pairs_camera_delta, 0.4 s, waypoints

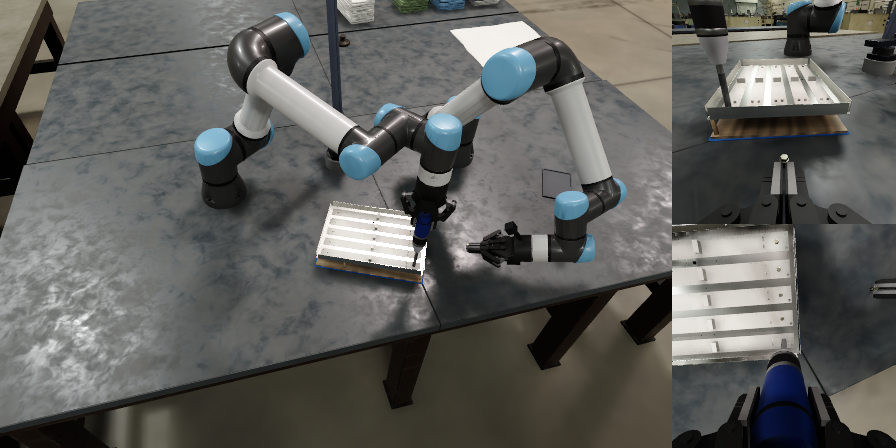R 224 -9 1145, -1 68 74, 96 20 -18, 38. L 403 70 1297, -92 2 39, 26 -71 65, 2. Camera 1076, 0 -67 -74

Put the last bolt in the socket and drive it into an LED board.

R: position x=+0 y=+2 z=+3 rotation rx=+0.0 ry=+0.2 rz=-0.1 grip=-37 | L: grip=-2
